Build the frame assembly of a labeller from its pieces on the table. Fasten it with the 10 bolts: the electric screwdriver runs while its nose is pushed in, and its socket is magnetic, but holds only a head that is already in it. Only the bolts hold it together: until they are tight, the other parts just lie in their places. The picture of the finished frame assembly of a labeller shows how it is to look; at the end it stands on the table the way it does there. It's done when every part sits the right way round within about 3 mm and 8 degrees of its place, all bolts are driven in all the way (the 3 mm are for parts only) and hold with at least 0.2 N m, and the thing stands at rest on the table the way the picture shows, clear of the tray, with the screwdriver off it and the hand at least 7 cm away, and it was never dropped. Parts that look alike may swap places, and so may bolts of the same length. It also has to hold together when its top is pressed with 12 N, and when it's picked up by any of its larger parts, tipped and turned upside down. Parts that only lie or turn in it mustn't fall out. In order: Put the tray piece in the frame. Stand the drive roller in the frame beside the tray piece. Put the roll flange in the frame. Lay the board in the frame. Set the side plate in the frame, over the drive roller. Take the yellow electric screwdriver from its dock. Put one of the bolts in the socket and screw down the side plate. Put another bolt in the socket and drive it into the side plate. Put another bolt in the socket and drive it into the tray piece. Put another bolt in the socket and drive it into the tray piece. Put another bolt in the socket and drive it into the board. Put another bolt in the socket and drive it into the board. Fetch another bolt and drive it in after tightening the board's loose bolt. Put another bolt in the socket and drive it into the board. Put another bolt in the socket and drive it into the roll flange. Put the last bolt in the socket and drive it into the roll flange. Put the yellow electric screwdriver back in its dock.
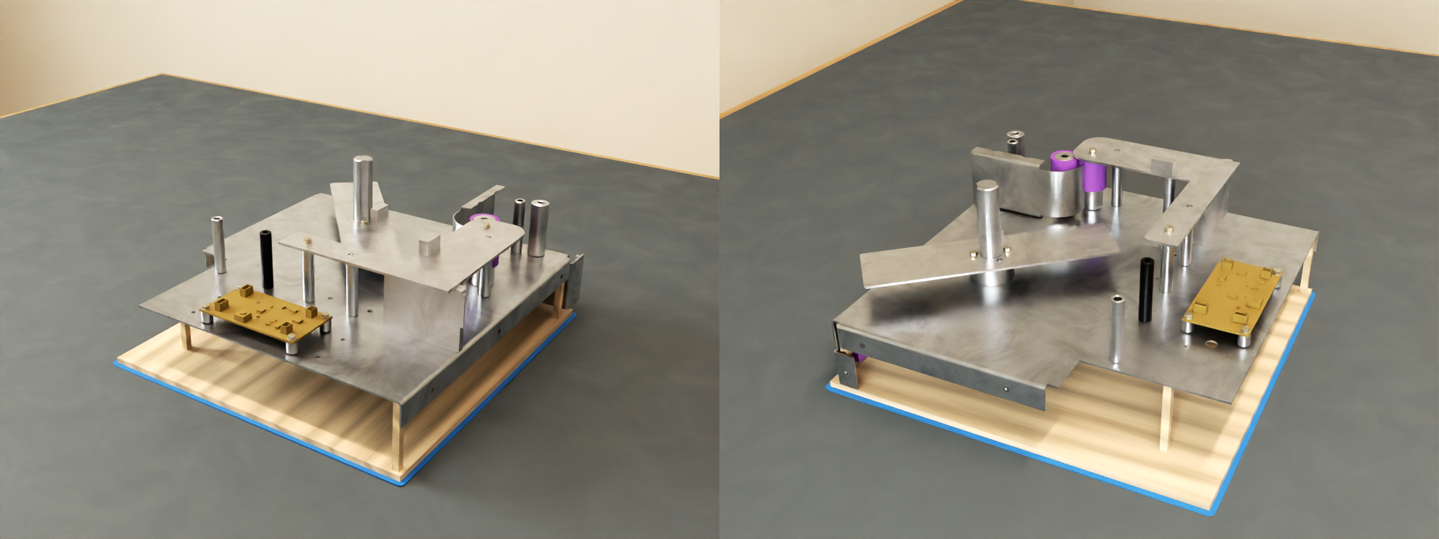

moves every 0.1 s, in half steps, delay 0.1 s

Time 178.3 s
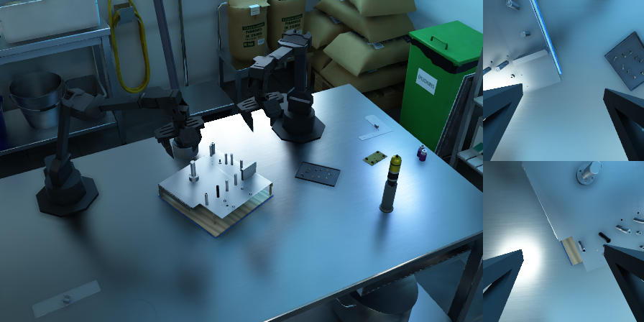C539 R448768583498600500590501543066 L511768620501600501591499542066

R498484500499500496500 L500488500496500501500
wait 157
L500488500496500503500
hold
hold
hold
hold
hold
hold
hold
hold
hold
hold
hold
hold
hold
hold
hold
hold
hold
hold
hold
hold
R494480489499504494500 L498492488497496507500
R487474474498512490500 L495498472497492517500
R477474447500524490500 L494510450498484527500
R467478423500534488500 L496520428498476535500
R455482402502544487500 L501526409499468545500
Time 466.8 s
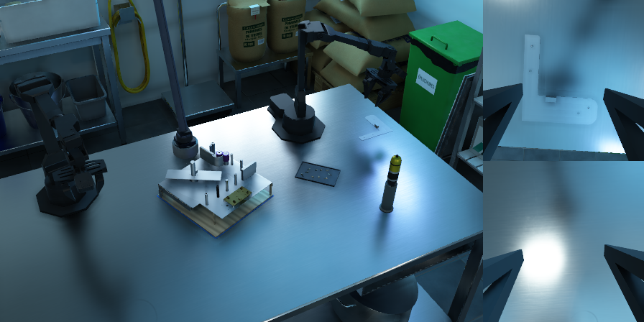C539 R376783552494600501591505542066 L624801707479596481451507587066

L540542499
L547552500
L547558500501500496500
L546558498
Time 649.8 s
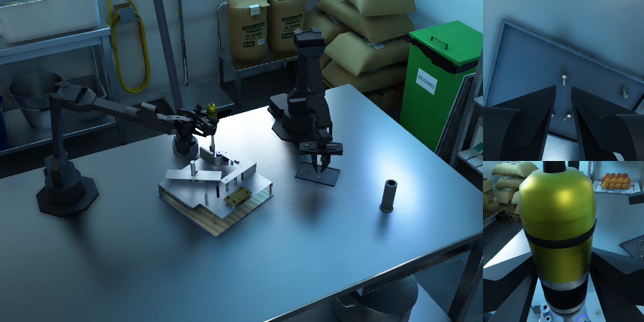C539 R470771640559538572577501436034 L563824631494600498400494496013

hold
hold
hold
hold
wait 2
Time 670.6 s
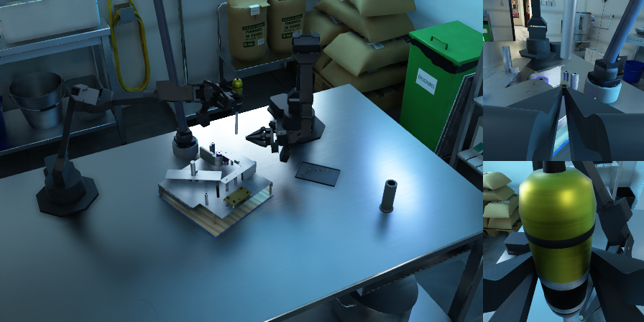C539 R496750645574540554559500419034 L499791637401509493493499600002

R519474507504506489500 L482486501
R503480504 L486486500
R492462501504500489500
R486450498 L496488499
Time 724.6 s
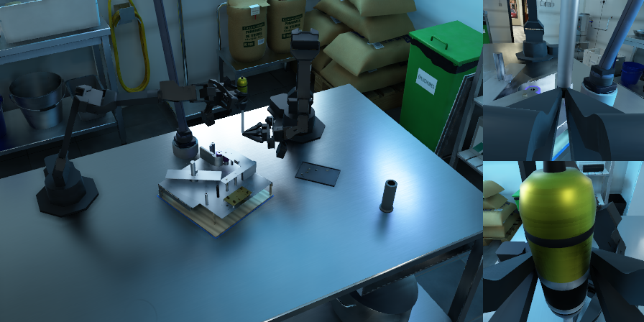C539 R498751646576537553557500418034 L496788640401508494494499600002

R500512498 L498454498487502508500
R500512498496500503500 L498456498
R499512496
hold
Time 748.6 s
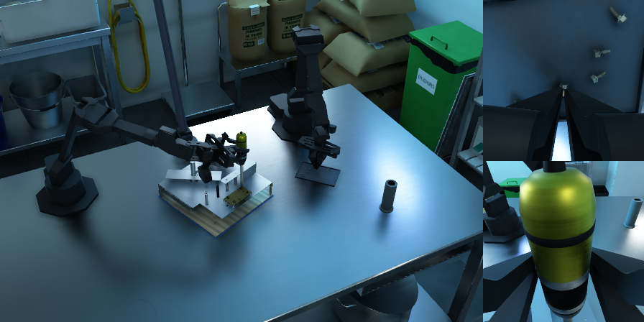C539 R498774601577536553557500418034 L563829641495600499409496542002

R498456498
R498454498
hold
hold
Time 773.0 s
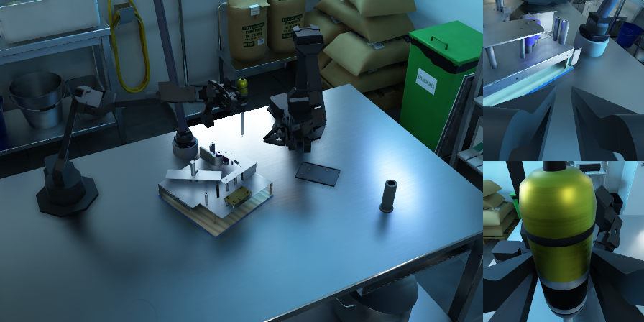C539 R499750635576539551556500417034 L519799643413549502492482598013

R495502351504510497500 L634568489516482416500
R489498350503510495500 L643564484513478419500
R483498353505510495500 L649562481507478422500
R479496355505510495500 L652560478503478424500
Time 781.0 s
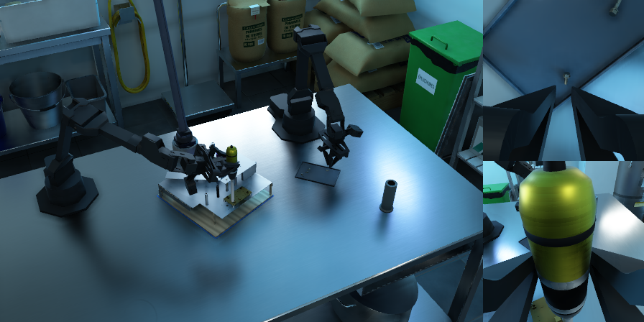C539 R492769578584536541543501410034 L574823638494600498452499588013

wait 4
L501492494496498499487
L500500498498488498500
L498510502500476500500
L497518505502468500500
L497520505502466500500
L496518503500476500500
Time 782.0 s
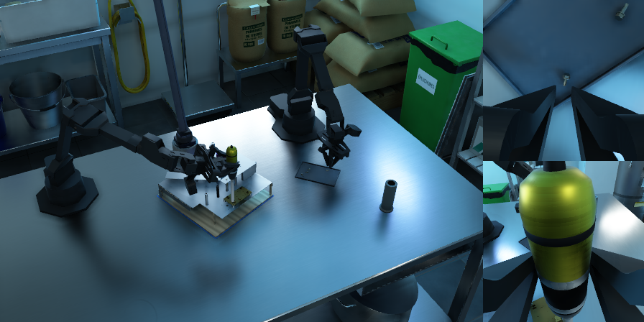C539 R492770578584536541543501410034 L574825639495600498441499580011

L496514501500486500500
L496510499
L493504493
L491498485498500498500
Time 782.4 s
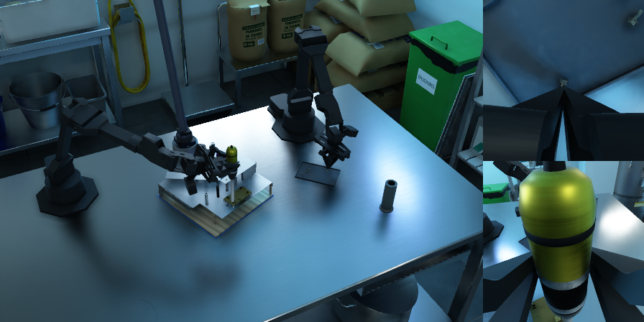C539 R492770578584536541543501410034 L574828639495600498434498575000

L488494480
L488492476496502499500
L488492476
L488492480
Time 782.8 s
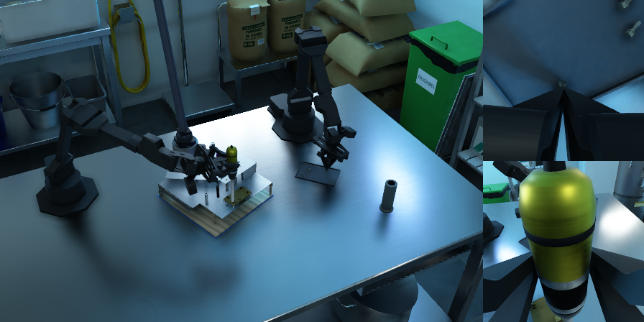C539 R492770578584536541543502410034 L572828638495600498434498575000

L491488481
L495478483496500499500
L500468486494500499514
L504462489494500499513
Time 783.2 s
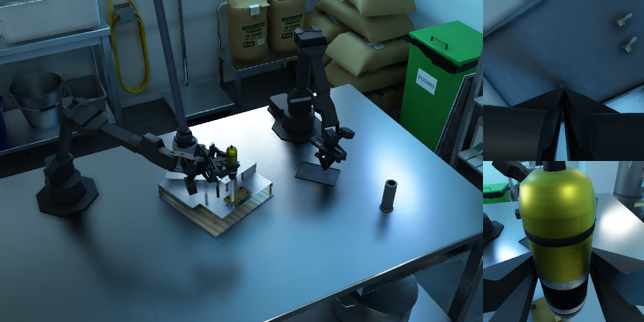C539 R492770578584536541543502410034 L570827637495600498435498576000

L509458490
L509462490
L509470490
L505480493
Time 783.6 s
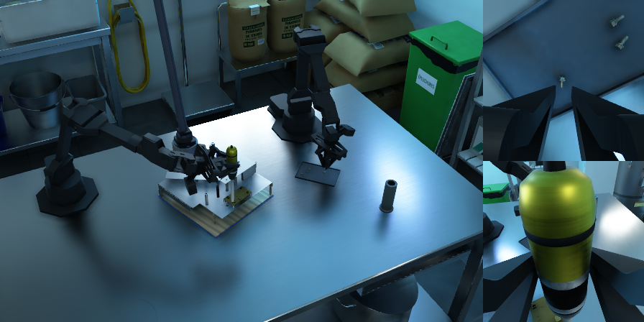C539 R492770578584536541543502410034 L570824637495600498435498576013

L505488493496502499500
L503490493
hold
hold
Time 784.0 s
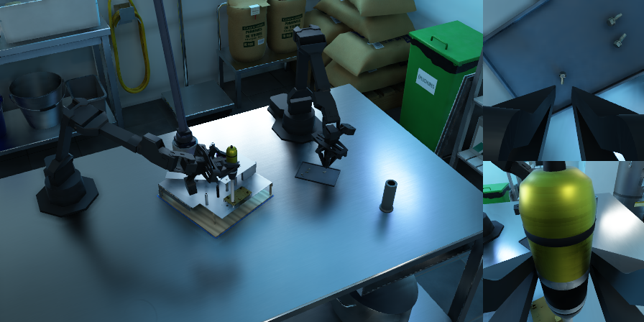C539 R492770578584536541543502410034 L570823637495600498435498576013

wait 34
R499464504 L501498496
R499462506499500492500 L500506498498498498500
R499468506 L500514498500498500500
R499474508499498492500 L500520498500496500500
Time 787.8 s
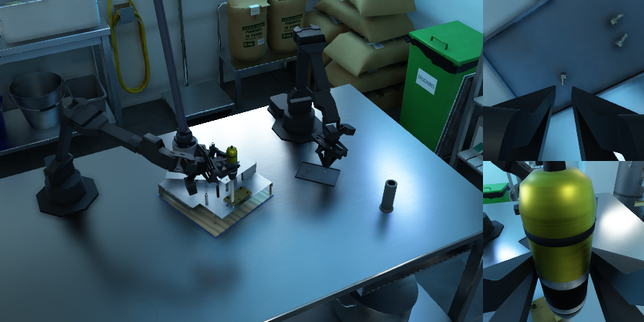C539 R492770578584536541543502410034 L570824637495600497435499576013

R499478508 L499522496
R501478508 L499520496
L499516496
L500510498
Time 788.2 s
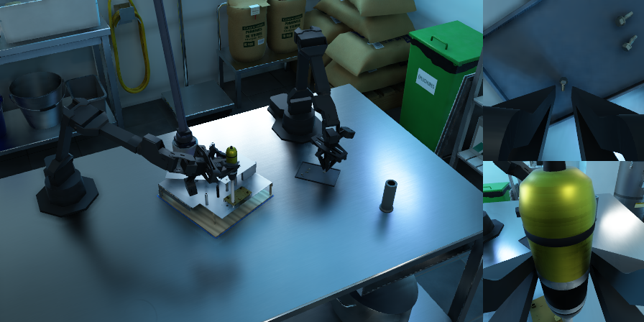C539 R491770578584535541544500410034 L571828637495600498434498575013

R501478506 L500506498
L500504498
hold
hold
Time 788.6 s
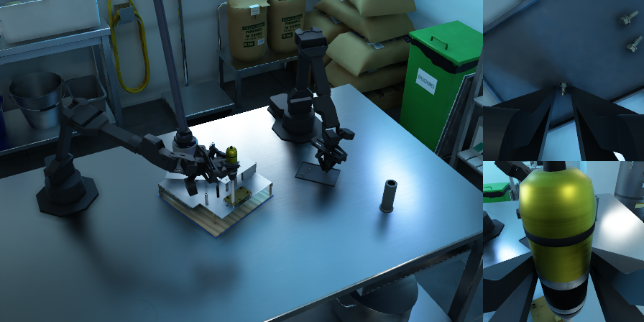C539 R491771578584535541544500410034 L571829637495600498434498575013

L499496496
L501492494498500498500
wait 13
L501492494496500499487
hold
R501476506
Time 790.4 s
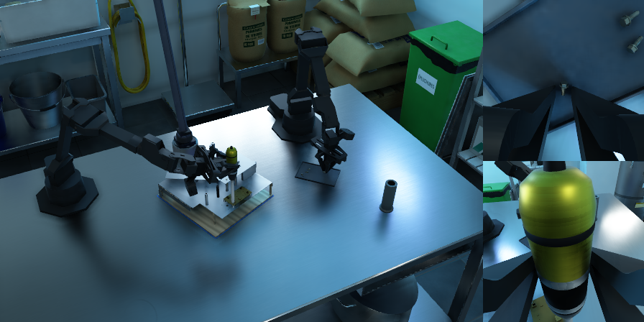C539 R491771578584535541544501410034 L571829637495600498434498575005

R501478506
R501480506
R501480506
R503480506
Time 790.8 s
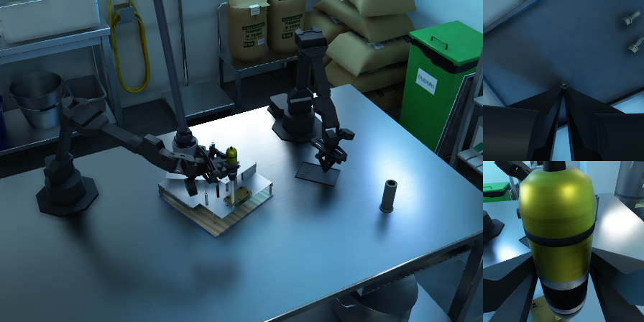C539 R491771578584535541544501410034 L571829637495600498434499575002

R503482506
R503482504
R501484504
R501484504
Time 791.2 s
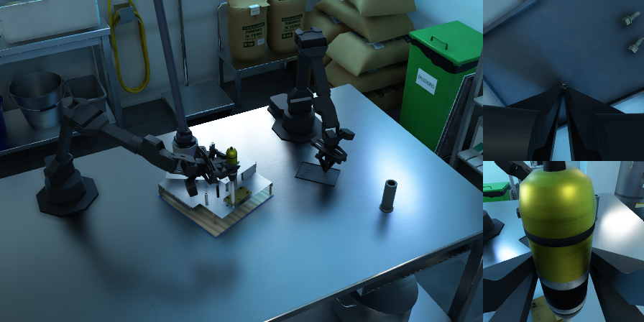C539 R491772579584535541544500410034 L571829637495600498434499575002

R503484504
R503486504
hold
hold
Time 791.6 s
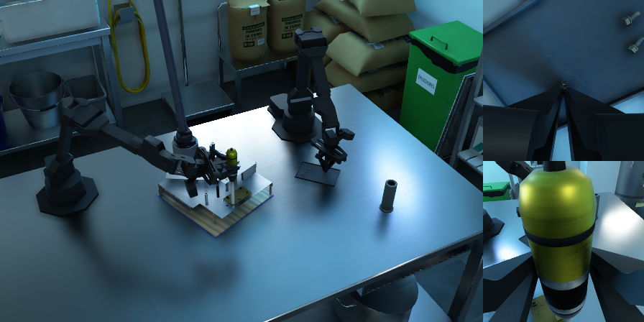C539 R492773579584535542544501410034 L571829637495600498434499575002

hold
hold
hold
hold
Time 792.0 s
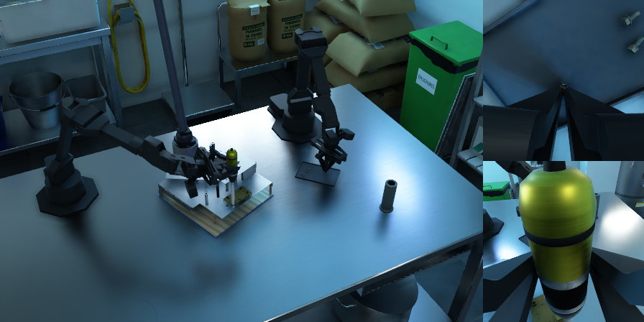C539 R492773579584535542544500410034 L571829637495600498434499575002

hold
hold
hold
hold
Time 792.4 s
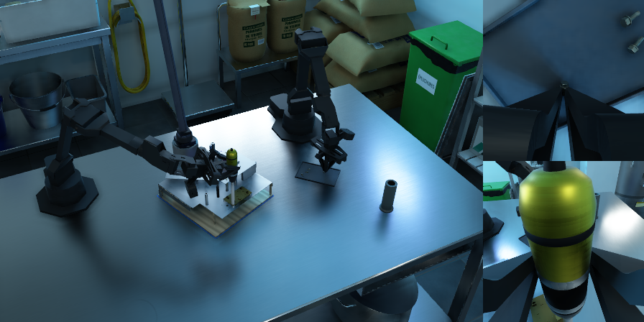C539 R492773579584535542544500410034 L571829637495600498434499575002

hold
hold
hold
hold
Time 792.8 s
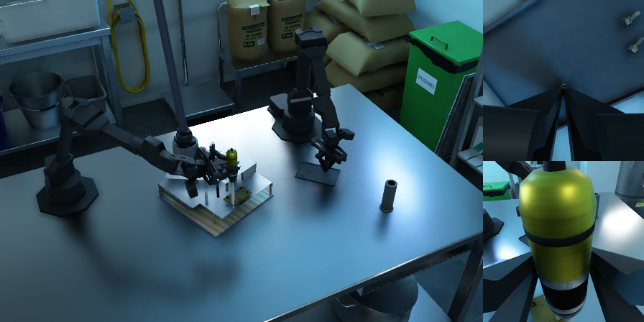C539 R492773579584535542544500410034 L571829637495600498434499575002

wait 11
R498462502499500492500
R496438503496500489500
R496430503494500487500
R498432502
R500442502496500489500
R504454499498500490500
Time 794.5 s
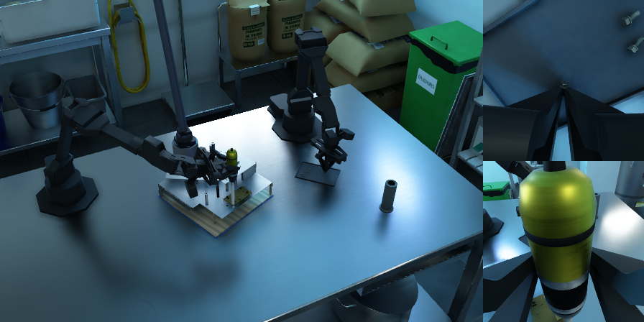C539 R492773579584535542544500410034 L571829637495600498434499575002

R504468499501500492500
R502480500501500496500
R502488500
R500488500
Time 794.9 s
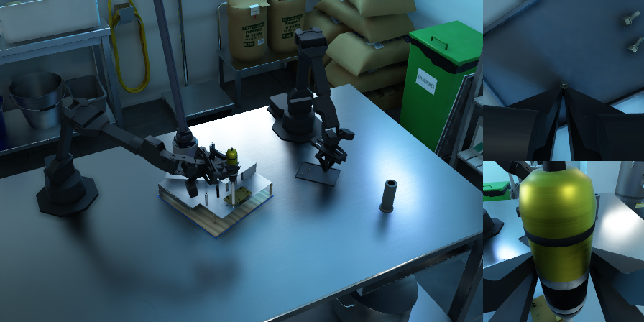C539 R492773579584535542544500410034 L571829637495600498434499575002

R500478500
R498466500499500492500
R498462502497500492500
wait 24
R498460500
hold
hold
hold
hold
hold
R498462500 L501490494
R500474500499500494500 L502478489496500499500
R500486500501500496500 L500464488494500499500
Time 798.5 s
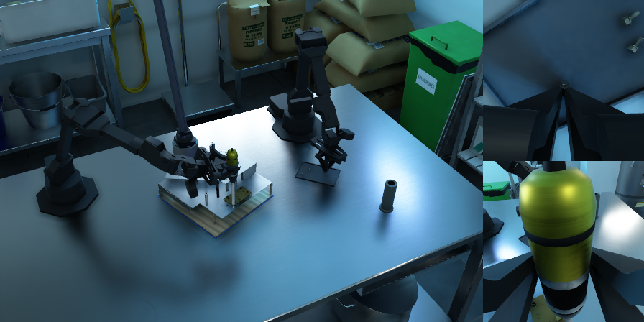C539 R492773579584535542544501410034 L571829637495600497434499575002

R500498500502500498500 L496452487494502501500
R500508500502500500500 L488444488492504503500
R500516500500500502500 L469448495496508513500
R500522502498498502500 L446454503500512522500
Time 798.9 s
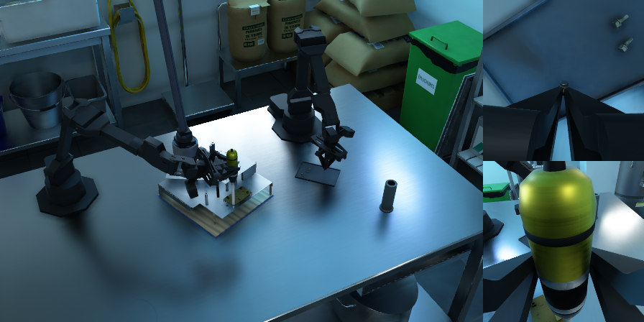C539 R492773578584535542544501410034 L569824637493600498434497575002

R500522502 L421462513504518534500
R500520502499498504500 L402466521505520542500
L394462520504522548500
R500518502 L392458520500522551500
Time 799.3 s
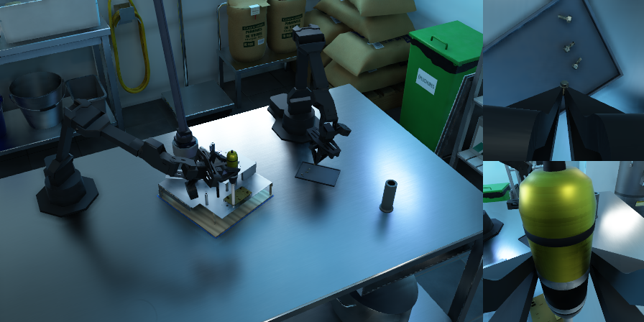C539 R492774578584535542544502410034 L557820640475597504444483581002

L392452518497524553500
R500520502 L393448516495522556500
L393454514494522558500
L391462513494520562500
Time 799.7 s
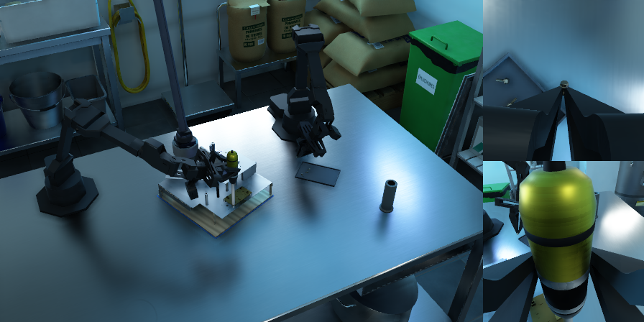C539 R492774578584535542544502410034 L541815644449586509463469587002

L388468509489518567500
L385470505486516571500
L389464492476510575500
L397458481470502572500
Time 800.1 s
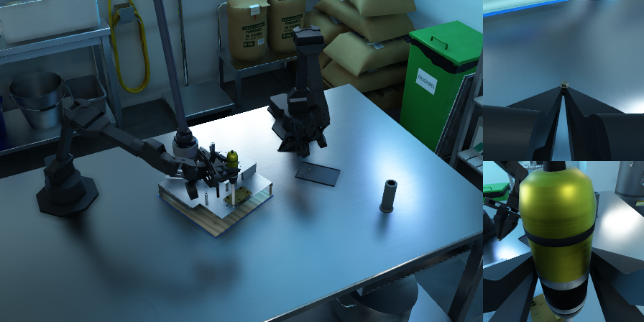C539 R492774578584535542544502410034 L523810645423563512486466593002

L421458475470496560500
L447464475477492542500
R500520502 L474474480486494523500
R500520502498498502500 L492482487493496509500
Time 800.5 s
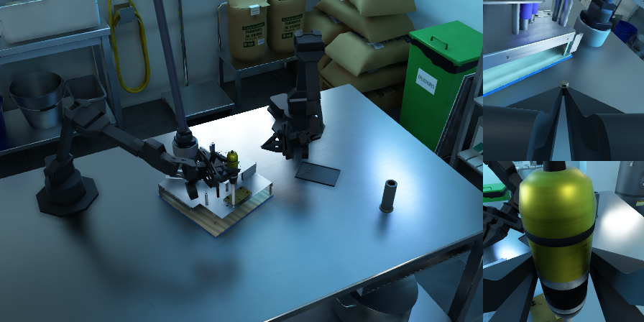C539 R492774578584535542544502410034 L511805642408538503495478598002

hold
hold
hold
R499520504
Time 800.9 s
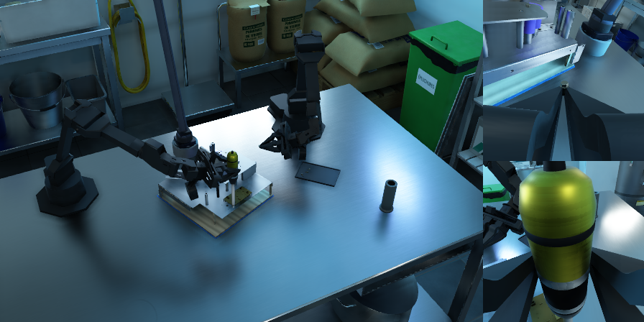C539 R492775578584535542544503410034 L511804641407537502494479598002

hold
hold
hold
hold
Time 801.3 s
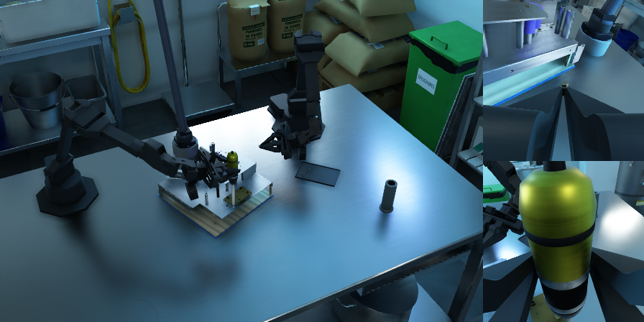C539 R492775578584535542544503410034 L511804641407537502494479598002

hold
hold
hold
R501520504
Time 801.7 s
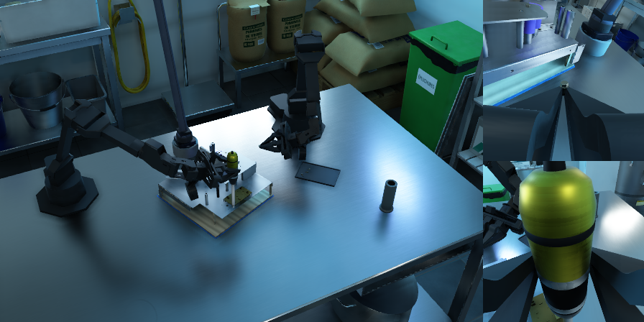C539 R492775578584535542544503410034 L511804641407537502494479598002

hold
hold
hold
hold
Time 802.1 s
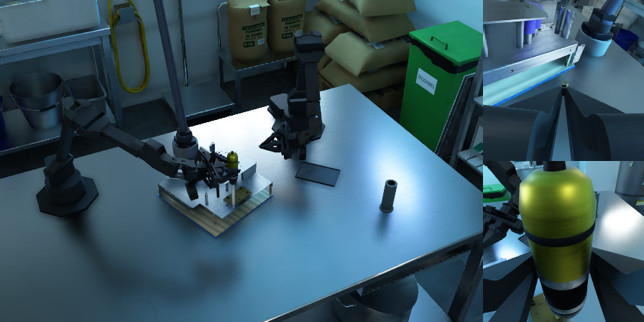C539 R492775578584535542544503410034 L511804641407537502494479598002

hold
R499520504
hold
hold
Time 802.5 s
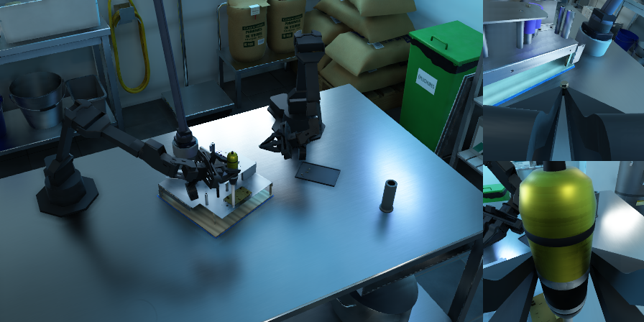C539 R492775578584535542544503410034 L511804641407537502494479598002

hold
hold
hold
hold
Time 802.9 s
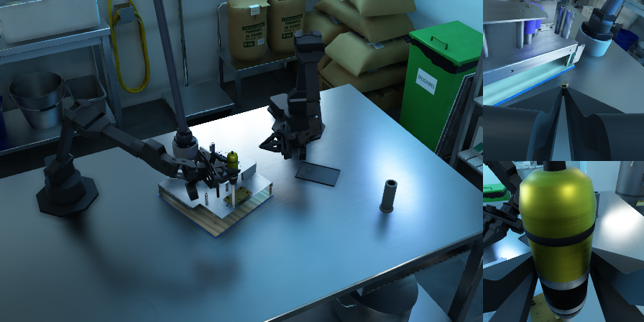C539 R492775578584534542544502410034 L511804641407537502494479598002

hold
hold
hold
hold
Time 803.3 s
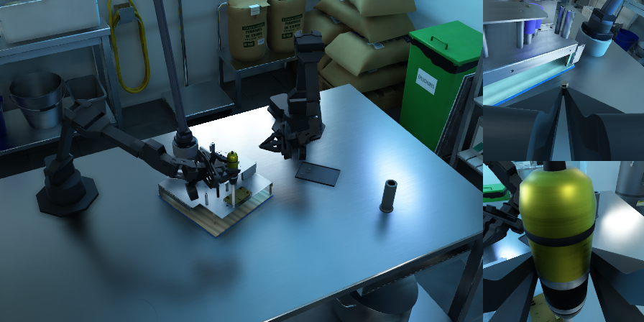C539 R492775578584534542544502410034 L511804641407537502494479598002

hold
hold
R498500502496500501500
R496454503495500493500
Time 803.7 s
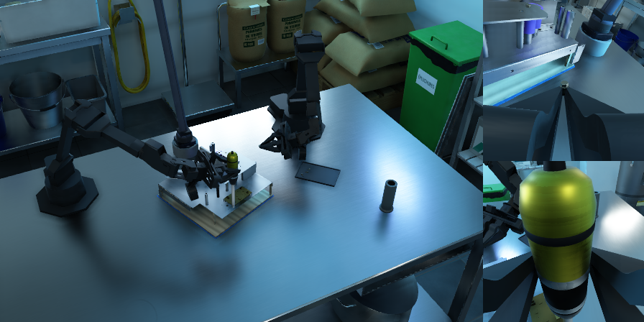C539 R492775578584534542544502410034 L511804641407537502494479598002

R494418503494500487500
R494408503
R495404507494500487500
R496394511496500487500
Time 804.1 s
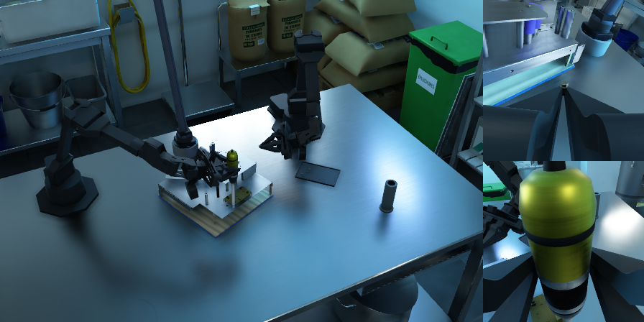C539 R492774579584535542545501411034 L511804641407537502494479598002

R500398522494496487500
R509422541494492489500
R517442562495486493500
R524448583497484492500
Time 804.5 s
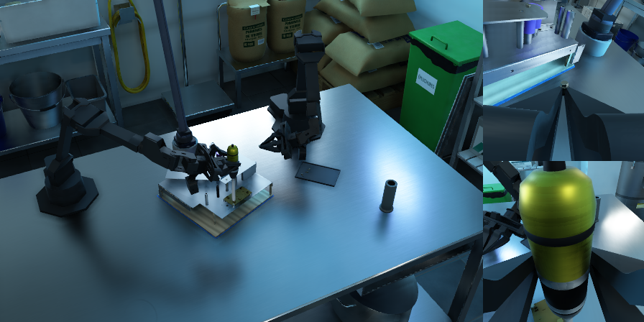C539 R493769581583536543545500411034 L511804641407537502494479598002

R526454591499482494500
R525464589499482494500
R521472576499486494500
R513484555501490494500
